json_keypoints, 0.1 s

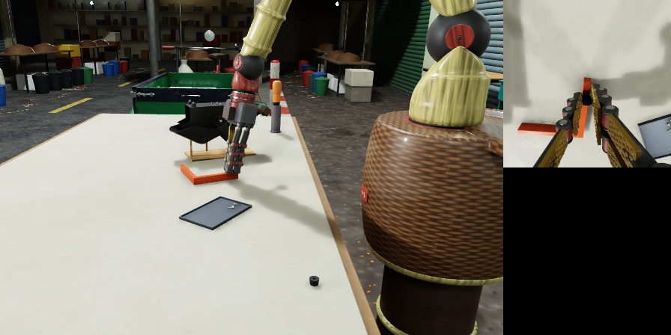R 546 -129 41, 17 13 -98, -59 81 1, 15. Base. Camera 461 969 400, 2 -95 -31, -100 -3 1
{"arm": {"points": [526.4, -144.9, 158.7, 556.6, -143.6, 41.3, 536.1, -115.3, 41.5]}, "base": [0.0, 0.0, 0.000]}

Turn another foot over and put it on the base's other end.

{"arm": {"points": [530.1, -143.4, 162.8, 555.5, -141.2, 44.8, 539.1, -118.8, 44.9]}}
